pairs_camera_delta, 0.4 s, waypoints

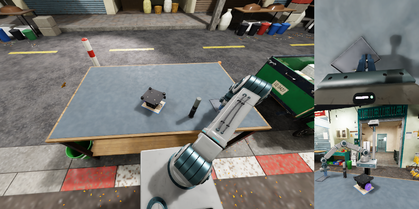R 551 31 915, -3 61 79, -46 69 -55, 6. Base. Camera 757, 0 -62 -78

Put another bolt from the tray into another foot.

position x=-45 y=-33 z=-18 rotation rx=-0.4 ry=+2.8 rz=-6.0 grip=-6 | base forward=+0 left=+0 turn_left=+0.0
